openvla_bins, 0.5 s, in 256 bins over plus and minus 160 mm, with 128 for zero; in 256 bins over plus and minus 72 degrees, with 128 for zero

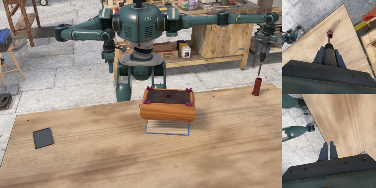R -170 -135 1600, 3 85 53, 1 53 -85, 8. L 740 -249 1688, 2 85 53, 81 30 -51, 32. Base. Camera 994, -3 -85 -53

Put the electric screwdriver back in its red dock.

128 128 128 128 128 128 21 136 131 136 128 128 128 0 128 128 128
